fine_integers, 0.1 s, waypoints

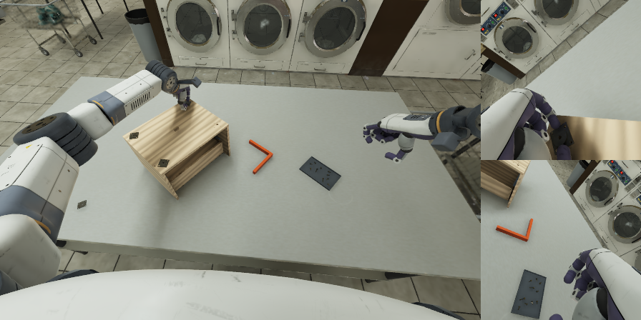R 478 -331 304, 0 0 -100, 82 58 0, 27, tips 16 18 106, 16 76 108, 6 44 74, -10 40 66, -21 39 60. L 760 284 190, 2 3 -100, -100 -1 -2, 13, tips 17 -28 106, 17 -67 107, 6 -44 67, -10 -42 59, -22 -40 54. Base. Camera 121 6 713, 58 5 -81, 8 -100 0
47833,-33067,30366,-14467,-27879,-58,2708,1594,1779,10637,1614,7592,10754,620,4383,7382,-973,3995,6567,-2120,3908,5958,76031,28399,18959,-22116,21815,48,1258,1705,-2786,10597,1736,-6651,10712,614,-4436,6668,-1033,-4162,5924,-2184,-4041,5365,0,0,0

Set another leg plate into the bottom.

47933,-33004,30312,-14478,-27862,-161,2761,1541,1707,10732,1589,7588,10752,621,4384,7392,-980,4021,6630,-2164,3997,5785,76046,28403,18371,-22071,21971,161,1273,1703,-2686,10643,1736,-6702,10712,617,-4437,6606,-1043,-4176,5842,-2127,-4135,5274,0,75,1
